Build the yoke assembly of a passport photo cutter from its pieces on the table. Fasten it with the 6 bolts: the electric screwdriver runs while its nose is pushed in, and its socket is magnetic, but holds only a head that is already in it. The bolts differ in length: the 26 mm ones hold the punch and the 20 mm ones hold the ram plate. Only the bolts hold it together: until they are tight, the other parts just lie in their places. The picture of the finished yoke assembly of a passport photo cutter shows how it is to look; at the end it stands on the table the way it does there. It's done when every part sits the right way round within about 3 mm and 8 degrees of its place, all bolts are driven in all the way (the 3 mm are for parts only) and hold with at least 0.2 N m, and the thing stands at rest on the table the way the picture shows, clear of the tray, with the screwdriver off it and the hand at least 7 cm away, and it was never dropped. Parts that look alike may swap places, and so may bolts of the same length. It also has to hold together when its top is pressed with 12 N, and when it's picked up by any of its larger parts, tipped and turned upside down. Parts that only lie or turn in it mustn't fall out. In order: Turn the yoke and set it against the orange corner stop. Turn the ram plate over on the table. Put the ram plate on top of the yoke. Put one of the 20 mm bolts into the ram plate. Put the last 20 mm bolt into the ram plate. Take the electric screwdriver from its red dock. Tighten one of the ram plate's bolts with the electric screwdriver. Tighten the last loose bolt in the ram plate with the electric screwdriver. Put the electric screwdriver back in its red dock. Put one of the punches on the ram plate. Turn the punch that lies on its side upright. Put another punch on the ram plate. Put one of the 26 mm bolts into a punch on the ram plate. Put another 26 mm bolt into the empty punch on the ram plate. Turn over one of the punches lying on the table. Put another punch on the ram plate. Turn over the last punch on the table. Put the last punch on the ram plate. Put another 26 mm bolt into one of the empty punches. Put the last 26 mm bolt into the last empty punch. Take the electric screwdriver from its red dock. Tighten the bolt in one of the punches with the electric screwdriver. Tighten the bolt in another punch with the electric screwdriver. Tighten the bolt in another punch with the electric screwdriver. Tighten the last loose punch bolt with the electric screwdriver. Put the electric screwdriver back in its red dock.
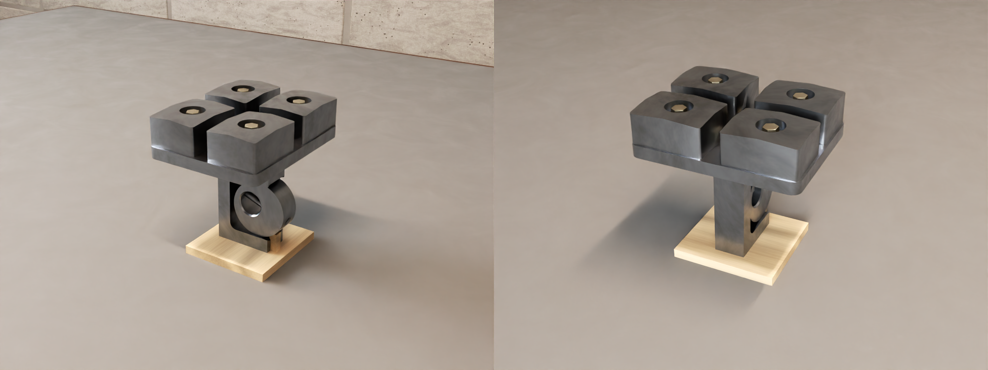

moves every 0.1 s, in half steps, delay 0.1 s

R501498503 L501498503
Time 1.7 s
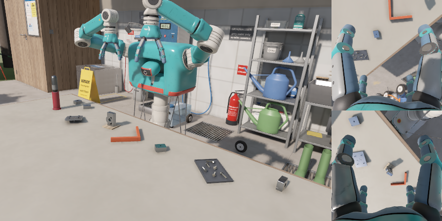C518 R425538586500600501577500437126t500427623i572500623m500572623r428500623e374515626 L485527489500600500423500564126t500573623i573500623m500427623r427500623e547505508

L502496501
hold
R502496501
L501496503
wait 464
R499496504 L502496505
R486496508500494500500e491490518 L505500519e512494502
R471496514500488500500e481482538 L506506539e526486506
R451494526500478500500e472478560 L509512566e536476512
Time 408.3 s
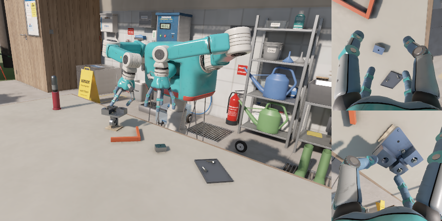C518 R450585529477597512411474537046t500470623i596500609m500530623r404500609e426526585 L497575492500600500513500599095t500555628i571500625m500447629r430500624e565506473

Li508500494r491500493
Li507500494r495500496
hold
Lr494500495
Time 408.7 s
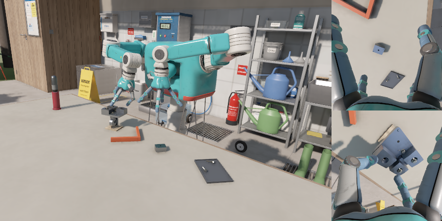C518 R450585529477597512411474537046t500470623i596500609m500530623r404500609e426526585 L497575492500600500513500599126t500572623i592500612m500428623r409500613e565506473

R501494503 Lt500498500m500501500r496500496
R500484506 Lt500489500m500510500
R496470511498500499500 L502494501t500488500m500512500r499500499
R479470533498498495500 L502490501t500489500m500511500
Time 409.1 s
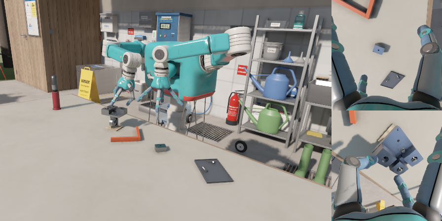C518 R450584530477597512411474537046t500470623i596500609m500530623r404500609e425526586 L497575492500600500513500599126t500570623i596500609m500430624r406500610e565506473

R461478562498494493500 L501486503t500492499m500510499
R447486580497494490500e419490576 L499486502t500494500m500510500
R443488585497494490500 L502486501t500495500m500511500
R443490587498494489500 L503486499500502500500t500495500m500512500
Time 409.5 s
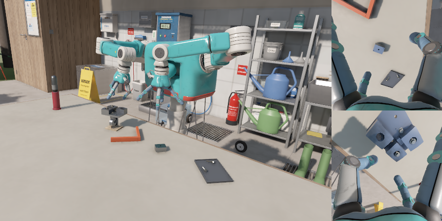C518 R442580541482598509409480535046t500470623i596500609m500530623r404500609e413523596 L497574492500600500513500599099t500557623i596500609m500444623r406500610e566505474

R445490588498492489500 L503488499500504500500t500493500m500511500
R444492590495492490500 L501508492498520499500t500492500m500511500
R445490588495492490500 L503532480500544500500t500492500m500510500
R443488587497494490500 L502554467500566500500t500492500m500505500e499524491
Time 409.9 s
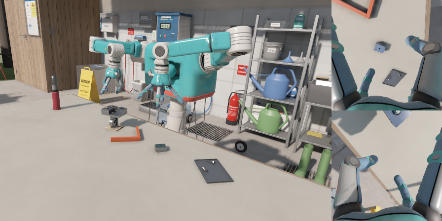C518 R430579560489599505405488530046t500470623i596500609m500530623r404500609e398523618 L497573490500600500520500598079t500549623i596500609m500457623r405500610e566506474

R442488585497494490500 L502570456500582500500t500493500m500505500
R443488581497494490500 L501580453500590500500t500493500m500502499
R446490578497494490500 L502584451500592500500t500489498i498500502m500518495r500500499
R457488563497494492500 L502580456499586502500t500477493i495500504m500534486r502500502
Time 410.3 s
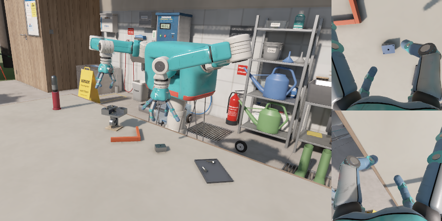C518 R417577578497600502403496526046t500470623i596500609m500530623r404500609e391522643 L497588482500600501570499572064t500540623i596500609m500463623r405500610e566513471

R471490547498496495500 L504576467499574502500t500472489i495500504m500539480r505500504e490534494
R485492527 L503560480499548502500t500504502i502500498m500488504r497500497
L499540491499520502500i504500497r496500497
L501524498m500470512r495500495
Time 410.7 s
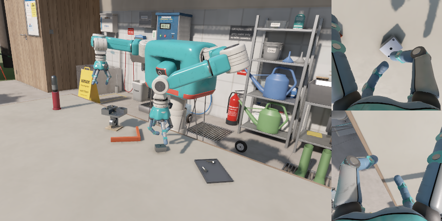C518 R410575588501600500403501523046t500470623i596500609m500530623r404500609e391520658 L498604474500600501596500527009t500517616i592500612m500495611r409500613e564521470

R500496500500500500500 L500506500498500499500
hold
L501494503
Lr499500500
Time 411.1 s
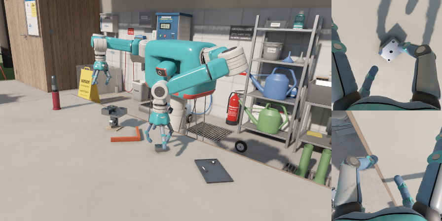C518 R410576588501600500403501523046t500470623i596500609m500530623r404500609e391520658 L497608474500600500597500525056t500535624i597500608m500466623r405500609e563523470

hold
hold
hold
L505502504
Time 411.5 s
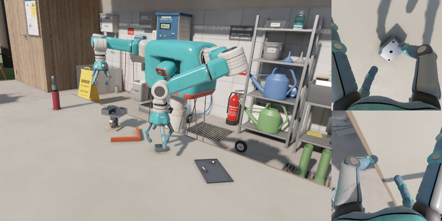C518 R410576588501600500403501523046t500470623i596500609m500530623r404500609e391520658 L497608474500600500597500525057t500535623i596500608m500465623r403500608e563523470

L509512510
L511522511
L507528509
L504526506
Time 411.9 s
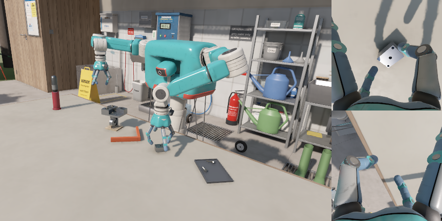C518 R410576588501600500403501523046t500470623i596500609m500530623r404500609e391520658 L499612475500600500597500525057t500535623i596500608m500465623r404500608e563524470

L504520501
L502512501
L502506501
hold
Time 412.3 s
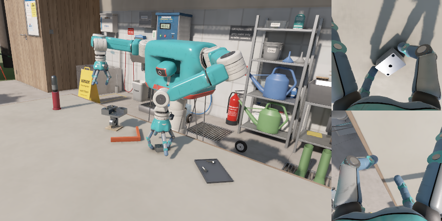C518 R410576588501600500403501523046t500470623i596500609m500530623r404500609e391520658 L499616476500600500597500525057t500535623i596500608m500465623r404500609e562527470

hold
Lt500498500m500502500
Lt500495500m500505500
Lt500495500
Lt500495500m500505500
Lt500495500m500505500
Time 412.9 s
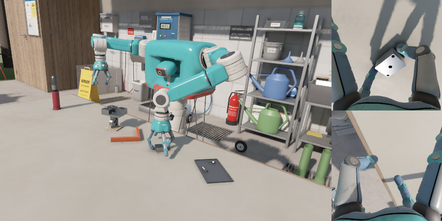C518 R410576588501600500403501523046t500470623i596500609m500530623r404500609e391520658 L499617476500600500597500525049t500531623i596500608m500468623r404500609e562527470

Lt500495500m500505500
Lt500495500m500505500
Lt500498499m500503499
L501498503t500495498i498500502m500508497r502500502
Lt500494497i495500504m500510496r505500504
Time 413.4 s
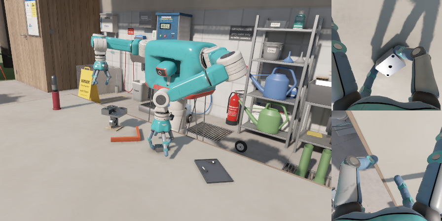C518 R410576588501600500403501523046t500470623i596500609m500530623r404500609e391520658 L499617476500600500597500525042t500527624i596500608m500472624r404500609e562527470

Lt500493498i493500505r506500505
Li494500505r506500505
Li495500504r505500504
Li494500504r505500504
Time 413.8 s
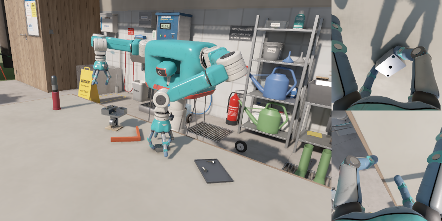C518 R410576588501600500403501523046t500470623i596500609m500530623r404500609e391520658 L499617476500600500597500525041t500526623i590500614m500472623r409500613e562527470

Li496500503r503500502
Li497500502
Li497500502
Li499500501
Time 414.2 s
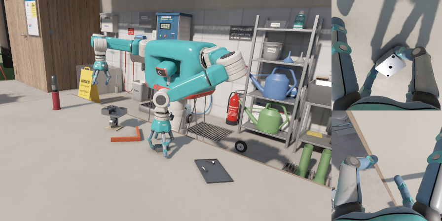C518 R410576588501600500403501523046t500470623i596500609m500530623r404500609e391520658 L499617476500600500597500525041t500526623i586500617m500472623r415500618e562527470

Li499500501
L501492498
L502486494i502500499
L502480490
L503480486
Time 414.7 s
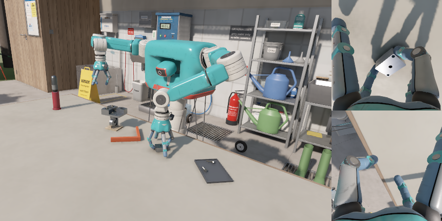C518 R410576588501600500403501523046t500470623i596500609m500530623r404500609e391520658 L500616475500600500597500525041t500526623i585500618m500472623r416500618e563527470

L504480484
L505482482
L506486483
L507490481
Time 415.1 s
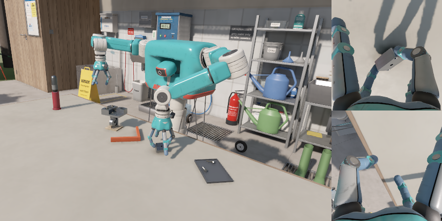C518 R410576588501600500403501523046t500470623i596500609m500530623r404500609e391520658 L500613472500600500597500525041t500526623i585500617m500472623r416500618e564525470

L507494481
L508498479
L508498479m500509498
L507496481
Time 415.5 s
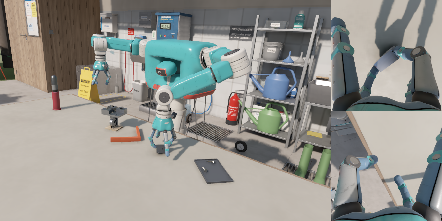C518 R410576588501600500403501523046t500470623i596500609m500530623r404500609e391520658 L501612468500600500597500525041t500526623i585500617m500472623r416500618e566525470

L507496481
L506496479m500510497
L506500479
L507504481
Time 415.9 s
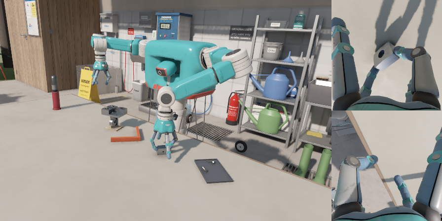C518 R410576588501600500403501523046t500470623i596500609m500530623r404500609e391520658 L503612463500600500597500525041t500526623i585500617m500472623r416500618e567525470

L506508483
L506510485
L505514487500502500500
L504514489
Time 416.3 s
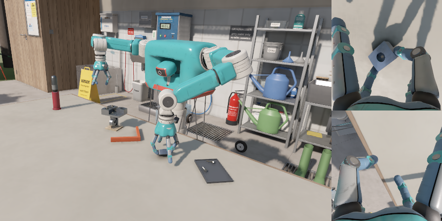C518 R410576588501600500403501523046t500470623i596500609m500530623r404500609e391520658 L504614459500600500597500525040t500526623i585500617m500472623r416500618e567526470

L503510493
L501504496
hold
hold
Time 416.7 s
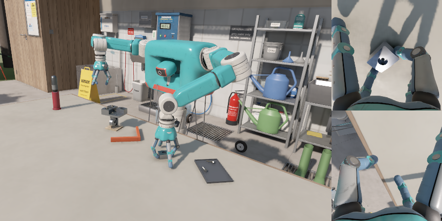C518 R410576588501600500403501523046t500470623i596500609m500530623r404500609e391520658 L504617457500600500597500525040t500526623i585500617m500472623r416500618e566528470

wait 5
Lt500496498i501500499m500506498r498500499
Lt500499500i501500500m500501500r499500500
Lt500501500m500499500
Lt500502500m500498500r501500500
Lt500503500m500496500
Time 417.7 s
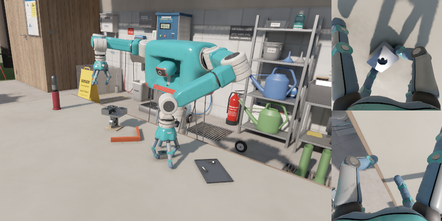C518 R410576588501600500403501523046t500470623i596500609m500530623r404500609e391520658 L504617457500600500597500525043t500527624i585500617m500471623r416500618e566528470

Lt500506500i501500499m500495500r498500498
Lt500507500i506500496m500494500r492500495
Li508500494m500496500r487500491
Li508500494
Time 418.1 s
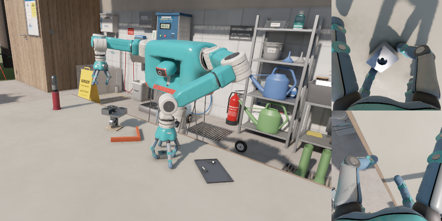C518 R410576588501600500403501523046t500470623i596500609m500530623r404500609e391520658 L504617457500600500597500525054t500534623i588500615m500466623r417500619e566528470

Li505500496r493500495
L499492502t500499500m500501500r497500497
L499476502i503500497r497500497
L499462502500490500500r496500496
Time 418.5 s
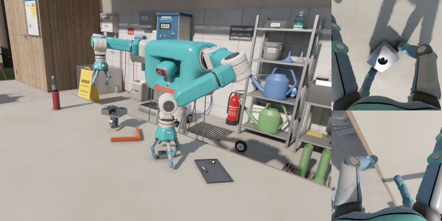C518 R410576588501600500403501523046t500470623i596500609m500530623r404500609e391520658 L504616457500600500597500525057t500535623i594500610m500465623r408500613e566528470

L501462503499460502500m500501500
L502472505500432504500i503500497e512480502
Re500500500 L504484506500416504500i502500498r498500499
L504492506500410506500
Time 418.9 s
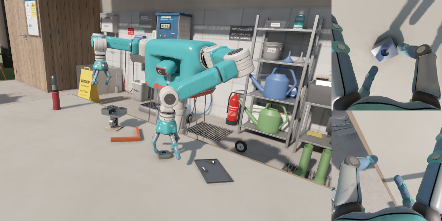C518 R410575588501600500403501523046t500470623i596500609m500530623r404500609e391519658 L504610458498600500582502557055t500534623i594500611m500466623r405500609e569524470

L503496508502408505500
L502490507503408508500i502500498e510490502
Re500500500 L503494508504408506500
L503494508504408506500i502500498
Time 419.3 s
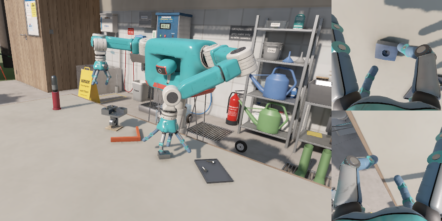C518 R410575588501600500403501523046t500470623i596500609m500530623r404500609e391519658 L505609459494600499528503596055t500534623i593500612m500466623r403500608e571523470

L503496508506408507500
L502490505505408508500i502500498e510490502
L503492508506408507500i504500496
L502494507508408507500i505500496
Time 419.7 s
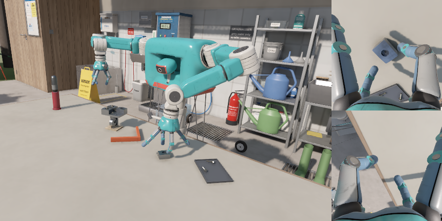C518 R410575588501600500403501523046t500470623i596500609m500530623r404500609e391520658 L505608460490600498461498592055t500534623i591500613m500466623r404500608e573522471

L502496507510406508500
L502492507510408508500
L503492508510408506500
L503492508510410506500e507494503
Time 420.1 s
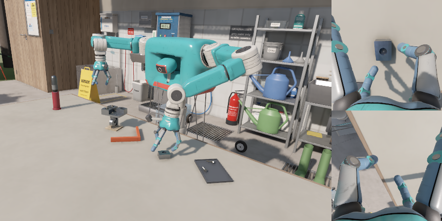C518 R410576588501600500403501523046t500470623i596500609m500530623r404500609e391519658 L505608462487599497412490545055t500534623i595500609m500466623r404500608e576522471

Re500504500 L502494507512414509500
L500494506510424508500e506496502
Re500510500 L504500506509444504500
L499492502505464504500
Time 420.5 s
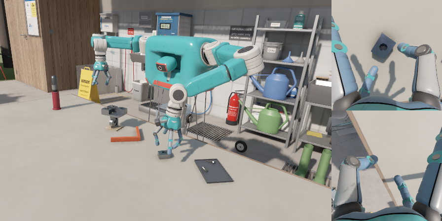C518 R410575588501600500403501523046t500470623i596500609m500530623r404500609e391520658 L505607463484599496402484487055t500534623i596500609m500466623r404500608e578522472

L503500503504482501500
hold
hold
hold
hold
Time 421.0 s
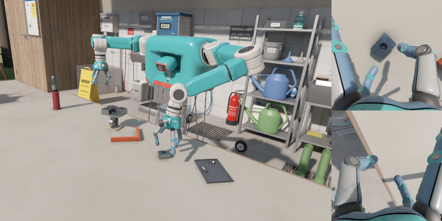C518 R410576588501600500403501523046t500470623i596500609m500530623r404500609e391520658 L505607463483599496405483475055t500534623i596500609m500466623r404500608e578522472

hold
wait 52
L498502495
L495512485498498499500
L496520483
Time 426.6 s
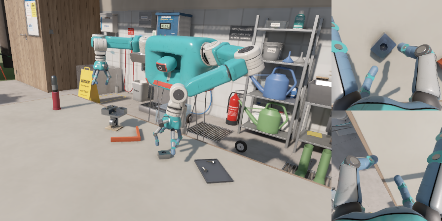C518 R410576588501600500403501523046t500470623i596500609m500530623r404500609e391520658 L505608463483599496405483475055t500534623i596500609m500466623r404500608e578522472

L497524486
L498524493
L501522498
L502514501
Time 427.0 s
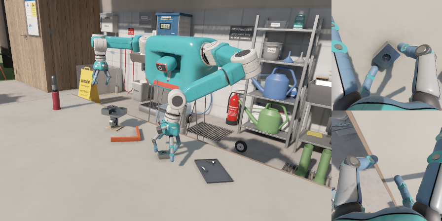C518 R410576588501600500403501523046t500470623i596500609m500530623r404500609e391520658 L504613460484599495405483475055t500534623i596500609m500466623r404500608e575525471

L502506501
hold
Lt500498500m500502500
Lt500494500m500505500
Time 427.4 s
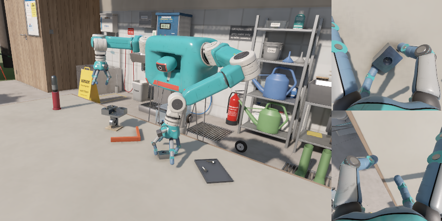C518 R410576588501600500403501523046t500470623i596500609m500530623r404500609e391520658 L504616460484599495405483475054t500534623i596500609m500466623r404500608e575527471

L499500502
Lt500494500m500505500
Lt500499500m500505500
Lm500505500
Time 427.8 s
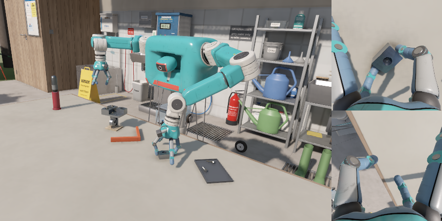C518 R410576588501600500403501523046t500470623i596500609m500530623r404500609e391520658 L504616460484599495405483475046t500529624i596500609m500470623r404500608e575527471

L502498501m500505500
Lm500505500
Lt500497499m500502499
Lt500491497i499500501m500509497r502500501
Lt500485495i496500503m500516493r504500504
Lt500484494i494500505m500520492r505500504
Li494500505r505500504
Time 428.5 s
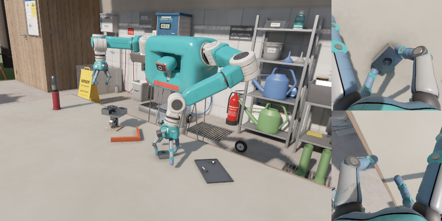C518 R410576588501600500403501523046t500470623i596500609m500530623r404500609e391520658 L504616460484599495405483475041t500528623i593500611m500474623r406500610e575527471

Li495500504m500520492r505500504
Li495500504r505500504
Li495500503r506500504
Lr506500504
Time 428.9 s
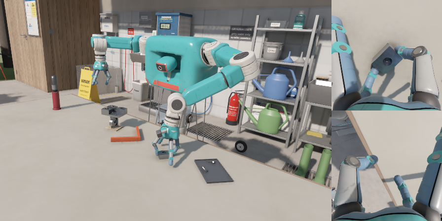C518 R410576588501600500403501523046t500470623i596500609m500530623r404500609e391520658 L504616460484599495405483475040t500527623i588500616m500474623r411500615e575527471

Li498500502r506500504
Li496500503r506500503
Li495500503r505500503
Li497500502
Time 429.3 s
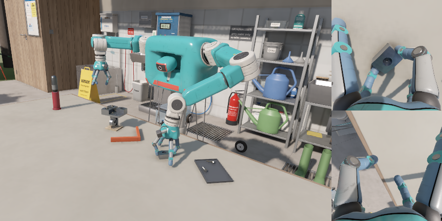C518 R410576588501600500403501523046t500470623i596500609m500530623r404500609e391520658 L504616460484599495405483475040t500527623i584500618m500474623r419500619e575527471

Li501500499r504500502
Li500500499r502500501
hold
Li497500501r501500500
Li495500502
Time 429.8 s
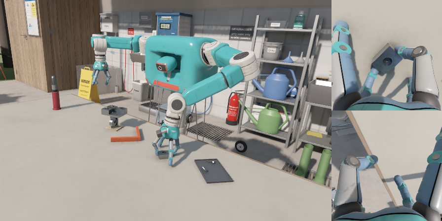C518 R410576588501600500403501523046t500470623i596500609m500530623r404500609e391520658 L504616460484599495405483475040t500527623i581500619m500474623r422500621e575527471

Lr501500500
Li496500502r502500501
L502484501
L500466500
L483452515501504503500
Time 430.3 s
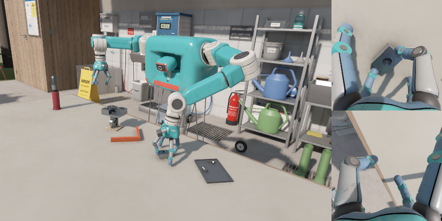C518 R410576588501600500403501523046t500470623i596500609m500530623r404500609e391520658 L504615460484599495405483475040t500527623i576500622m500474623r424500622e575527471

L463444539501512503500
L447448559501518503500
L438458566501522503500
L434464571501522503500e448496497
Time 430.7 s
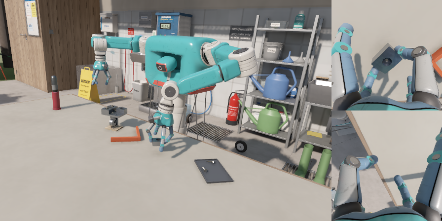C518 R410576588501600500403501523046t500470623i596500609m500530623r404500609e391520658 L495605469482598498403482484040t500527623i575500622m500474623r425500622e573523471

L433464573500522504500
L433464575500524504500
L435468574500524504500m500520491
L433466573500522504500
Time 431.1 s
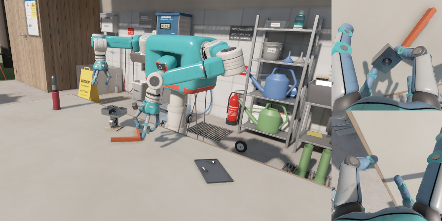C518 R410576588501600500403501523046t500470623i596500609m500530623r404500609e391520658 L480598484479598502402479501040t500527623i575500622m500474623r425500622e561523470

L433468575500522504500e428496509
L432468577500524504500
L432466577500524504500
L430462576500522506500
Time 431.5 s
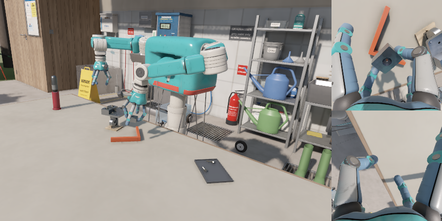C518 R410576588501600500403501523046t500470623i596500609m500530623r404500609e391521658 L465593500477597506404476518040t500527623i575500622m500474623r425500622e545523472

L430466576500522506500
L434470571500522506500
L442474566500520506500
L461492545499514504500
